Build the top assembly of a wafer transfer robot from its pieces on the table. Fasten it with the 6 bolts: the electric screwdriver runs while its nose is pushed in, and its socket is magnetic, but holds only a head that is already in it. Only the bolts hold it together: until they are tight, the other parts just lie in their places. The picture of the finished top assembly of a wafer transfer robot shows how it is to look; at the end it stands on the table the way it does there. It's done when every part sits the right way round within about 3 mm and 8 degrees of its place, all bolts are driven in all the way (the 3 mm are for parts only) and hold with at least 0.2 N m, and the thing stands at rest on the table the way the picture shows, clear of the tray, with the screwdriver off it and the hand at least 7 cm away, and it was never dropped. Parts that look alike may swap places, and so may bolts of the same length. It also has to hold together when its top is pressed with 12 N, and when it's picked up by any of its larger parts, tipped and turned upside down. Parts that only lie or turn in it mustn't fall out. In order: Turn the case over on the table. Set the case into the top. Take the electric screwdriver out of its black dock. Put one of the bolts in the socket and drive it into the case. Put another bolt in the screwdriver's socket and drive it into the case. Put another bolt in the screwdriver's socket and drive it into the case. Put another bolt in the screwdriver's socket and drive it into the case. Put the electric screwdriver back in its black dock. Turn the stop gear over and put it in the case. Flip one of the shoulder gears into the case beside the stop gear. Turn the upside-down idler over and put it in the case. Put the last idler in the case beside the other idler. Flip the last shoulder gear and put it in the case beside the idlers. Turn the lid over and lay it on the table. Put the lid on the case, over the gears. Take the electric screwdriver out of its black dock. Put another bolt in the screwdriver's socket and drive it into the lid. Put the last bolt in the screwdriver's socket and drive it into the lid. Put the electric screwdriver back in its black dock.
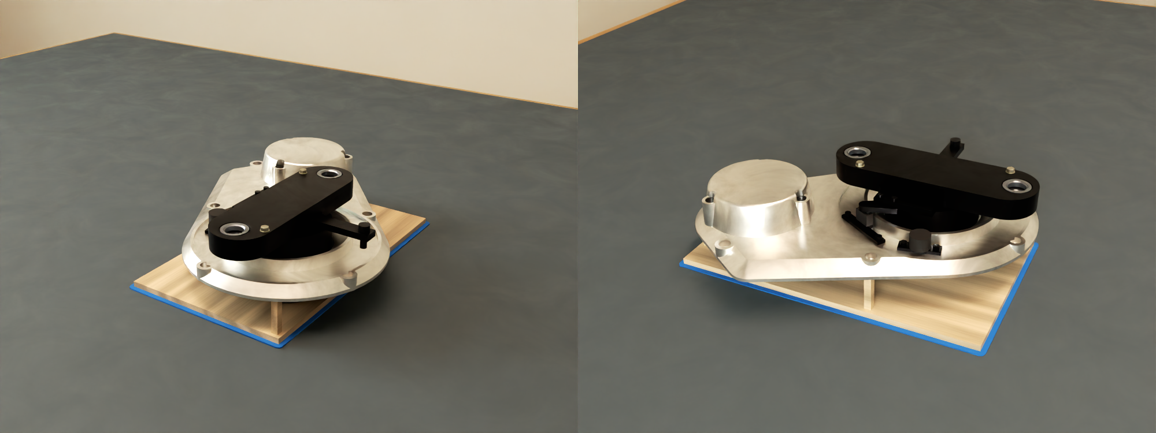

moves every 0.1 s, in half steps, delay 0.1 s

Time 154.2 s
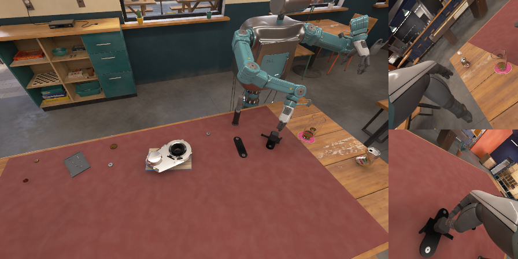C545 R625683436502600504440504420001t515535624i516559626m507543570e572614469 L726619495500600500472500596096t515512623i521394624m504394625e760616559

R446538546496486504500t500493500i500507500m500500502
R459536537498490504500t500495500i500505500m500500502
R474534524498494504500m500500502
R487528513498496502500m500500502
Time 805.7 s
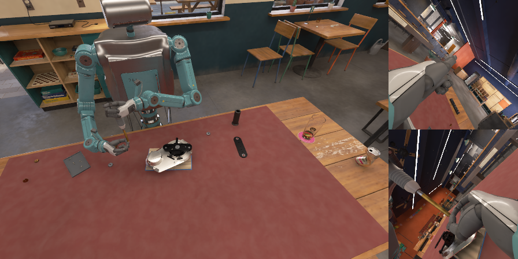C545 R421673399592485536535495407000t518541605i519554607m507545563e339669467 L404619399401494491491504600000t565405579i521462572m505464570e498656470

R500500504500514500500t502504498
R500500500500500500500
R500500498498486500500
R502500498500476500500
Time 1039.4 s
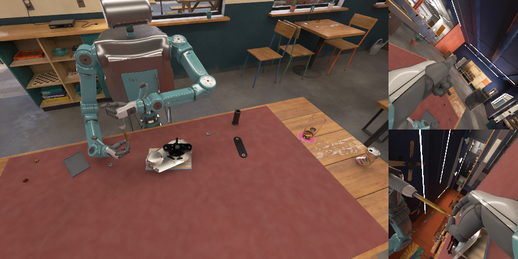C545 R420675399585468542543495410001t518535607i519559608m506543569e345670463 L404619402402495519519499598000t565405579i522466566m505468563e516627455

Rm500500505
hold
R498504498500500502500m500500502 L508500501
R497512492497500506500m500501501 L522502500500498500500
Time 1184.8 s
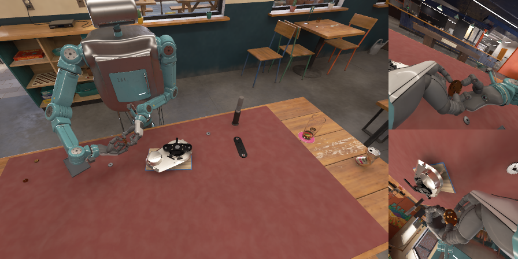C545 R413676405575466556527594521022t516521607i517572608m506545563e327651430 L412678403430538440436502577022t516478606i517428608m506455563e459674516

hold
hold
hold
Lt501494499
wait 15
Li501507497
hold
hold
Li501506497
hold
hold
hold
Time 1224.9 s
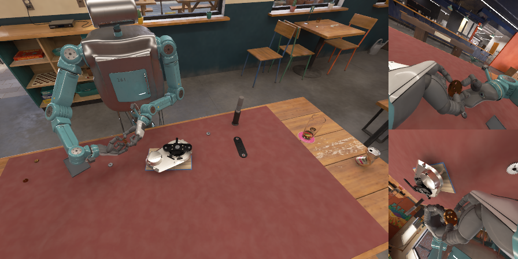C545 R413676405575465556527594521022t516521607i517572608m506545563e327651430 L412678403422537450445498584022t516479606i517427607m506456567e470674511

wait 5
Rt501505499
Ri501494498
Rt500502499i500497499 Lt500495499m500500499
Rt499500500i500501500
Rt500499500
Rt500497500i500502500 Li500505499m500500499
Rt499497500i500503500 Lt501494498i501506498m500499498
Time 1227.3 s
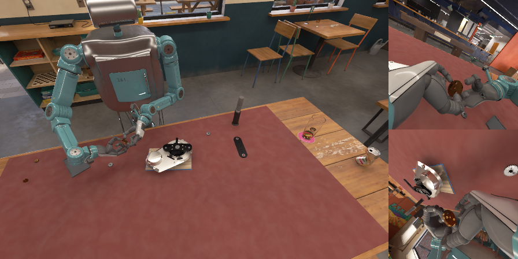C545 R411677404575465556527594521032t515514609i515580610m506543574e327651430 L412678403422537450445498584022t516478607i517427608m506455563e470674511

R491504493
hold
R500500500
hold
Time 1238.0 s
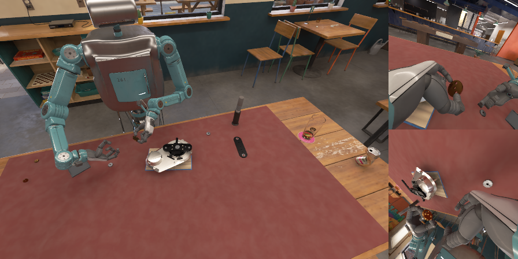C545 R399679399572473564527596511032t515514609i515580610m506543574e324648428 L428676407430556457447499585022t517478607i517427608m506455563e484671509

R447492487472488500500 L596502504519504465500
R443490491472488500500 L594504502519504465500
R442488495472488498500 L592510500519504465500
R444486497472486498500 L594512500519504465500e560454481
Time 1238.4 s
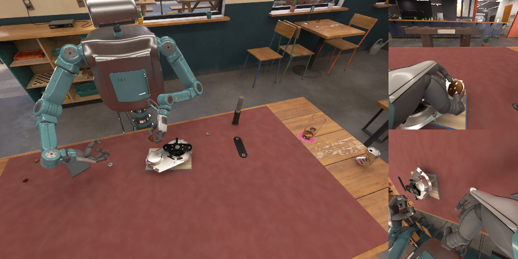C545 R387678397566487574527596493032t515514609i515580610m506543574e318644427 L449678408445577468449500586022t517478607i517427608m506455563e501663504

R446484497472486500500 L594514500519504465500
R446482497472488500500 L594518500519504465500
R446484499474488500500 L592524500519504465500
R450484502476490498500 L586528499519504467500
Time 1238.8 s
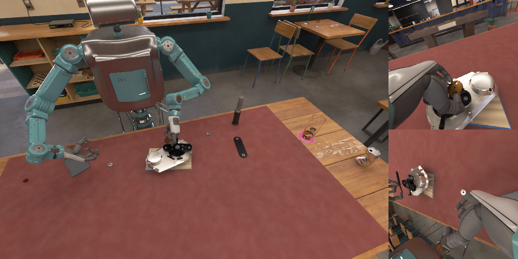C545 R375675397558503581529593476032t515514609i515580610m506543574e310640429 L470682409466592481452500587022t517478607i517427608m506455563e512654501

R458484502478490498500 L577530496518502471500
R466486503482492498500 L562532497514502475500
R474492502486494501500 L542532498509502483500
R484496503492496499500 L524526498505502490500
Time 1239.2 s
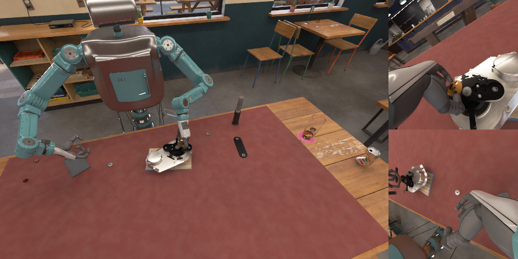C545 R366672397553515583532588464032t515514609i515580610m506543574e303636432 L485689409484598493453499588022t517478607i517427608m506455563e517649499

R492498501496498500500 L510512499
L502504500
hold
hold
hold
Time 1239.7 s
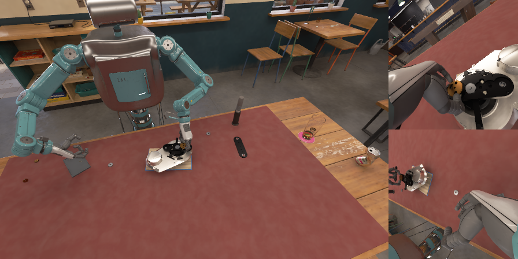C545 R364672398552517584532587462032t515514609i515580610m506543574e301635432 L488692409487599494454499589022t517478607i517427608m506455563e517649499

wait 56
Lt500493497
hold
hold
Lt500494498
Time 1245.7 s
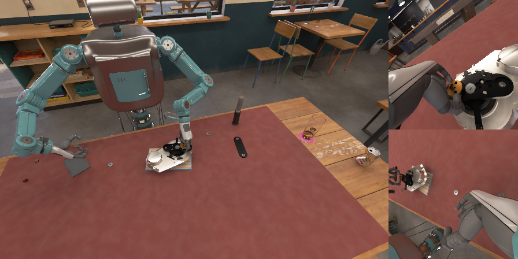C545 R364672398552517584532587462032t515514609i515580610m506543574e301635432 L488692409487599494454499589022t517478606i517427608m506455563e517649499

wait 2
L498504502498500502500
L496512502495502508500
L498512502495502508500
hold
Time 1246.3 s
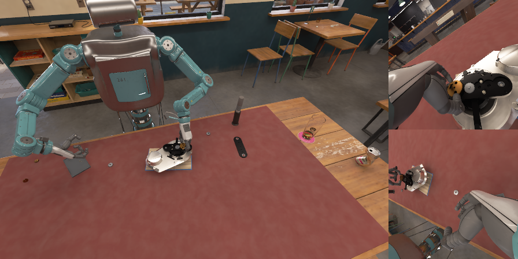C545 R364672398552517584532587462032t515514609i515580610m506543574e301635432 L487693409485598492454500589022t516478606i517427608m506455563e517649500

L500500500
hold
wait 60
Lt501494499
hold
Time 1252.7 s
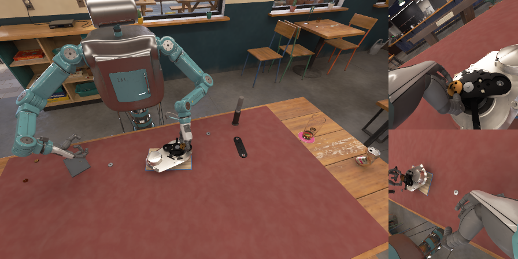C545 R364672398552517584532587462032t515514609i515580610m506543574e301635432 L487693409483598491455500589022t516478606i517427608m506455563e517649501

hold
hold
L500500500500498500500t500494498
L500502500
hold
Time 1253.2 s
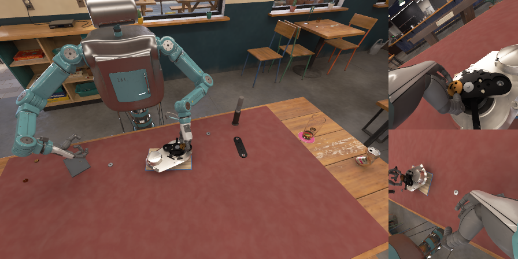C545 R364672398552517584532587462032t515514609i515580610m506543574e301635432 L487694409483598491454500589022t517478607i517427608m506455563e517649501

hold
L500502500
hold
hold
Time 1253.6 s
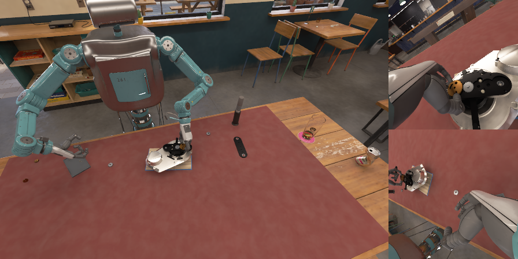C545 R364672398552517584532587462032t515514609i515580610m506543574e301635432 L487694409483598491454500589022t517478607i517427608m506455563e517650501

L500502500500498500500
L500502500500496500500
L500502502
L500502502500502500500
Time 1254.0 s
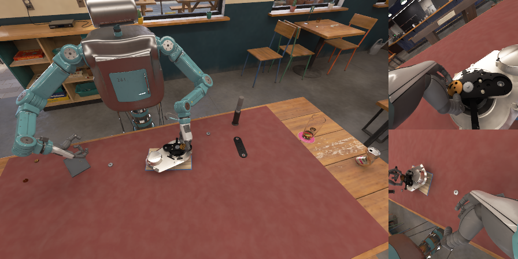C545 R364672398552517584532587462032t515514609i515580610m506543574e301635432 L487694409483598491452500588022t517478607i517427608m506455563e516650501

L500500500500504500500
L500500500500506500500
hold
L500502500
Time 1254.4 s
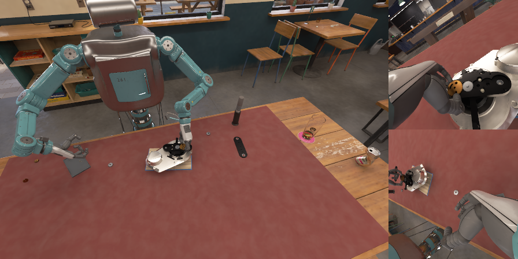C545 R364672398552517584532587462032t515514609i515580610m506543574e301635432 L487694409483598491455500589022t517478607i517427608m506455563e517650502

hold
L500502500500498500500
hold
L500502500500498500500
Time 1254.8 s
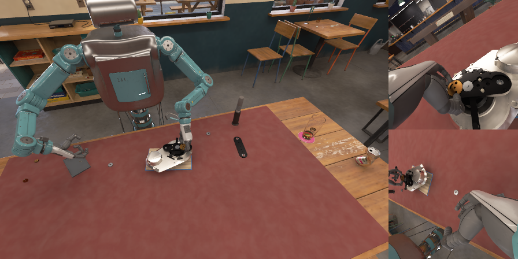C545 R364672398552517584532587462032t515514609i515580610m506543574e301635432 L487695409483598491455500589022t517478607i517427608m506455563e517650502

hold
hold
Le456546516
Re496494498
hold
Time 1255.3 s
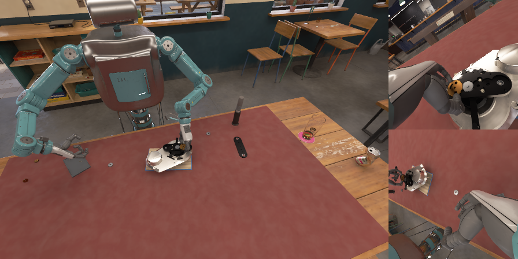C545 R365672398552517584532587462032t515514609i515580610m506543574e301635432 L487695409483598491454500589022t516478607i517427607m506455563e513653503

Lt500494499
hold
hold
hold
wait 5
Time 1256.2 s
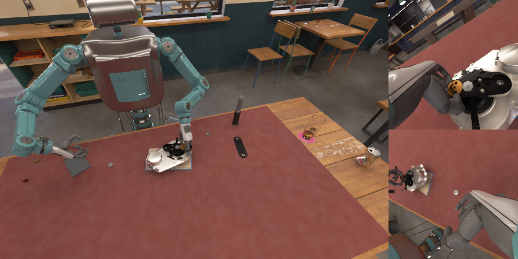C545 R364672398552517584532587462032t515514609i515580610m506543574e300634432 L487695409483598491454500589022t517478606i517427608m506455563e511656503

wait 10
Li501507497
hold
hold
hold
hold
hold
hold
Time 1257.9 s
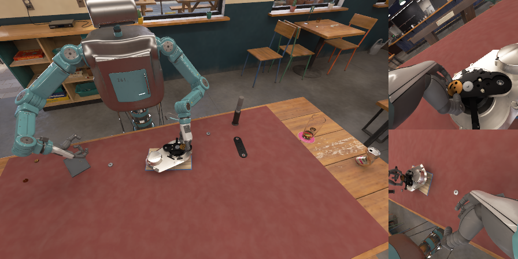C545 R364672398552517584532587462032t515514609i515580610m506543574e300634432 L487695409483598491454500589022t517478607i517427607m506455563e511656503

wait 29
Lt500497499i500503499
Lt500501500i500499500
hold
Lt500502500i500498500
Lt499503501i500497500
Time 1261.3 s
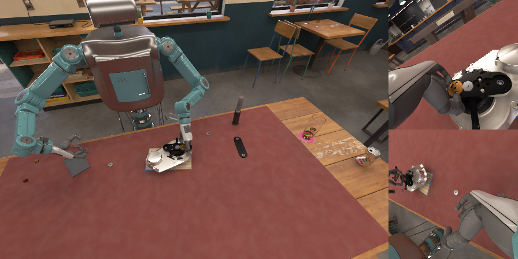C545 R364672398552517584532587462032t515514609i515580610m506543574e300634432 L487695409483598491454500589023t517479606i517427607m506455563e511656503

Lt499504501i500497500
Lt499504501
Lt499503501i499500500
Lt498507502i499497502m500501503
Lt498507502m500501507
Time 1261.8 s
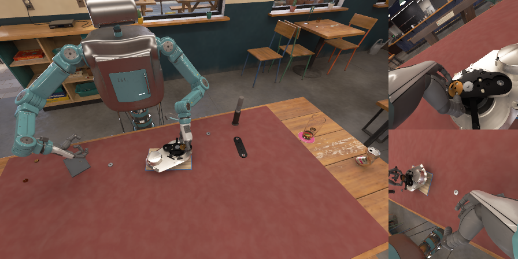C545 R364672398552517584532587462032t515514609i515580610m506543574e300634432 L487694409483598491454500589027t516482607i517424607m506455563e511656503

Lt498507502m500502507
Lt501500500i499498500m500500506
L500500500t501499500i499497502m500500505
L500496500t501498500
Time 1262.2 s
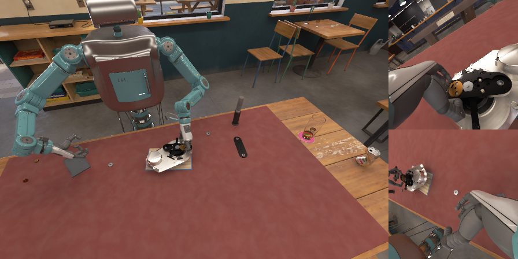C545 R364672398552517584532587462032t515514609i515580610m506543574e300634432 L487694409483598491454500589034t515488609i516422608m506457570e511656503

L500490500i499497502
L500482500i499498501m500500501
L500482498
Li500501500
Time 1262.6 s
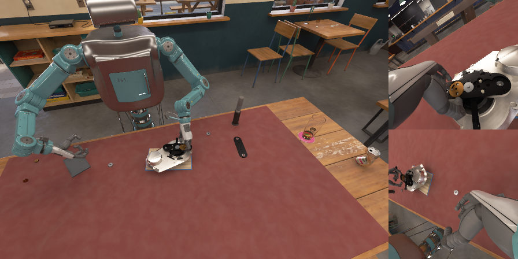C545 R365672398552517584532587462032t515514609i515580610m506543574e300634432 L487693409483598491454500589033t516486609i515419610m506457574e511655503

hold
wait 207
Rt500501499i500499498
R508506499496498500500 L506496503
R516514495490494501500i501498498 L510490503
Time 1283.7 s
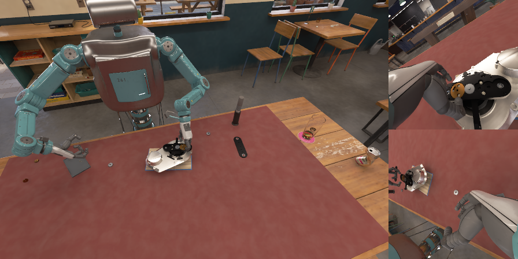C545 R364672398552517584532587462032t515514608i515580610m506543574e300634432 L487691409483598491454500589033t516486609i515420610m506457574e512655503

R521516494482490502500i500499499 L516486503
R518514496474488504500t500501499i500498499 L520482506
R518514496470486503500t500502500m500500499 L521476508
R518514496468484503500t501505499i501496499m500500497 L523472510
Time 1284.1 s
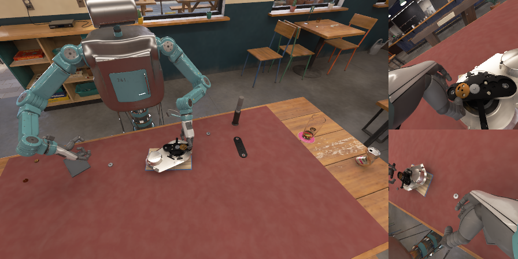C545 R368676396546528584534582454030t515515607i516578607m506543574e302635431 L490689410483598491454500589033t516486609i515420610m506457574e514653504

R519514494465482505500t501506499i501495499 L525476512502504502500
R518512496465482505500m500500497 L525484516504510504500
R520512496466484503500t500499500i499501501m500500502 L521490518503514506500
R520514498466484503500t500498500i499501501 L519496518503516508500
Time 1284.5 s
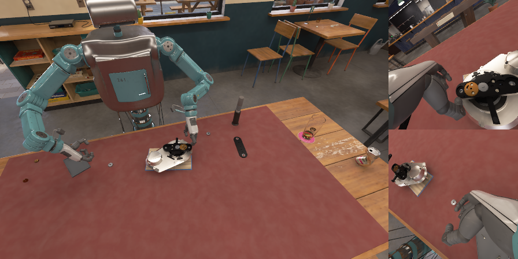C545 R371679395535550580538570440022t516521606i517573606m506543571e303635431 L495684413481598493457498590033t516486609i515420610m506457574e518649506

R518514498466484503500 L519496518501518508500
R518514498466484503500t500501500i500499500 L520494520499518508500
R518516498465484505500i500498500 L522490520497516508500
R518516498465482505500t500504499i500496499m500500497 L524488520495516508500
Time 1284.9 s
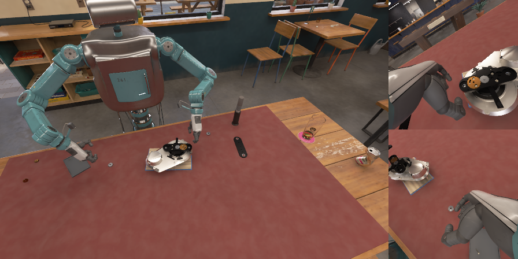C545 R375683394524569568545554429025t516519606i516574607m506543574e302635432 L499682417475597497469495595033t516486609i515420610m506457574e523644512

R520516498466482503500t501505499i501495499 L524486520493516507500
R520516498466484503500m500500497 L524484520491516507500
R518518498466484503500t501504499i501496499m500500497 L525482518490516505500
R518518498466484503500t500498501i500503501m500500503 L527480518488514503500
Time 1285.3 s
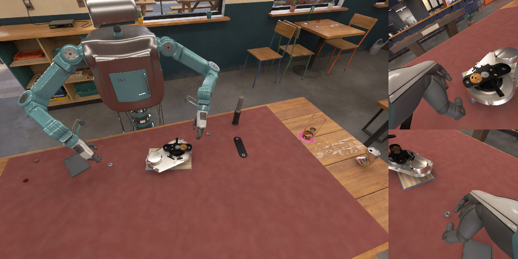C545 R379687393514585551553537423018t517524606i517569607m506543571e302636433 L503679421470595495480499598033t516486609i515420610m506457574e528637519

R518518500466482503500i499503501 L527480518488512503500
R518520502465482505500 L527480516488512503500
R518522502467484505500 L525482514488510501500
R516520499468484503500 L521482514488508499500
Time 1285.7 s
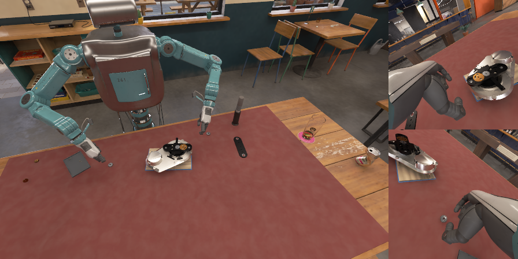C545 R382692392507596529562519424020t517522606i517571607m506543574e302639435 L509675425467594490490508599033t516486609i515420610m506457574e531629525

R514518499468484503500 L519484512490506499500
R512518501470486503500 L515486509492504501500e509468515
R510520503478490502500 L513490507494504499500
R508518501484492501500 L511492507494504499500
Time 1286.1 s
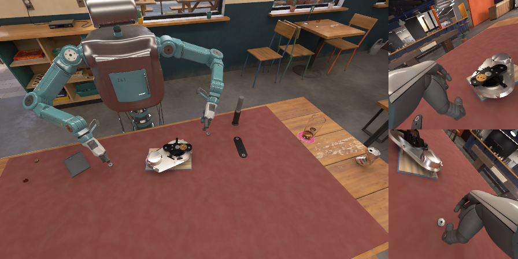C545 R385696391502600507570503429020t517522607i517572607m506543574e302642437 L513671427467593484495515599033t516486609i515420610m506457574e533622530

L508494505
R502504500496498502500
hold
R500502500500500500500
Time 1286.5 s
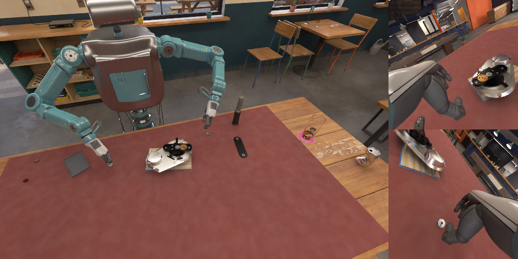C545 R386698391501600499573498431020t517522607i517572607m506543574e302643438 L515670428467593482496518598033t516486609i515420610m506457574e534619531

hold
hold
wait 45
R500510498
R500528498
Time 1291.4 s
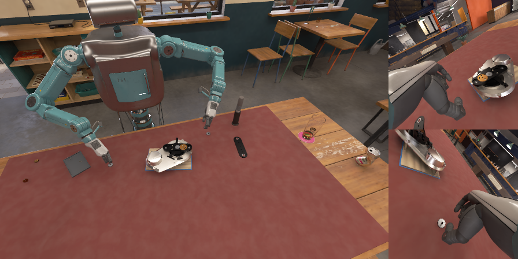C545 R386699391501600499573498431020t517522607i517572607m506543574e302643439 L515670428467593482496518598033t516486609i515420610m506457574e534619531

R500544498
R500554496
R500550496
R500538498
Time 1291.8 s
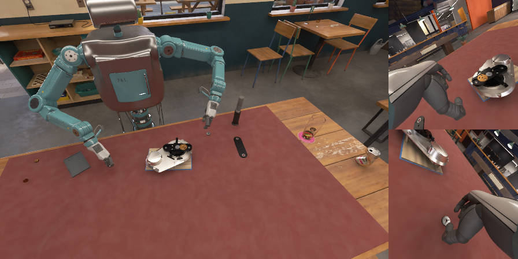C545 R386707390501600499573499432020t517522607i517572607m506543574e304646440 L515670428467593482496518598033t516486609i515420610m506457574e534619531

R500522500
R500510500
hold
R500500500
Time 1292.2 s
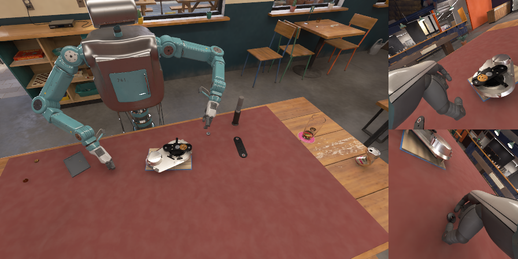C545 R386712390501600499573499431020t517522607i517572607m506543574e306648441 L515670428467593482496518598033t516486609i515420610m506457574e534619531

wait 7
R500502500
hold
Rt500502500i500498500
R500502500
Rt500505499i500496499m500500497
Rt501507498i501495498
Rm500500497
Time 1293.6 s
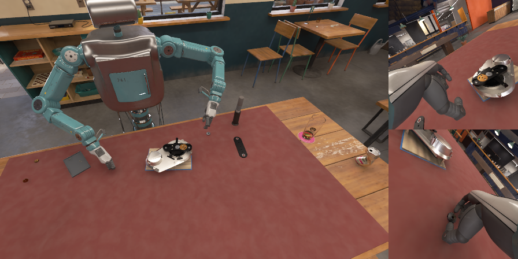C545 R386713390501600499573499431018t517524606i517569607m506543573e306648441 L515670428467593482496518598033t516486609i515420610m506457574e534619531

Ri500497499m500500497
Rt500502500i500498500m500500497
Rm500500497
R500502500i500499501m500500497
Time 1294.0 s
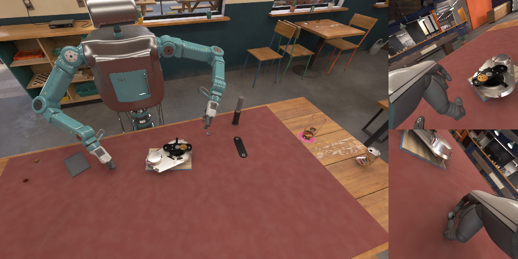C545 R386713390501600499573498431011t517528605i518566606m506544569e306648441 L515670428467593482496518598033t516486609i515420610m506457574e534619531

Rt500502500i500498500
Ri500497500m500501498
Rt500502500m500501500
R500502500
Rm500500501
R500502500
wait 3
